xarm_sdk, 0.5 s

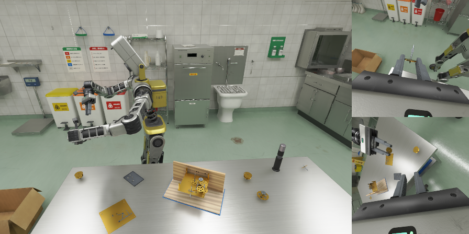R 427 60 1112, 9 66 -75, 64 -62 -47, 21. L 441 265 1055, 8 -86 -50, -98 2 -18, 30. Base. Camera 145 1332 1650, -23 -87 -44, -97 26 0
right.set_servo_cartesian([427.0, 60.3, 1112.5, -148.1, -28.2, 29.5])
right.set_gripper_position(162)
left.set_servo_cartesian([440.9, 264.7, 1055.1, -160.9, -57.7, -107.2])
left.set_gripper_position(229)
base.move(0.0, 0.0, 0.0)

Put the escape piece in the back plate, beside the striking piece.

right.set_servo_cartesian([427.4, 157.6, 1123.9, -137.1, -32.3, 22.0])
right.set_gripper_position(131)
left.set_servo_cartesian([440.9, 264.8, 1054.8, -161.0, -57.5, -107.1])
left.set_gripper_position(2)
base.move(-0.1, 0.0, 0.0)
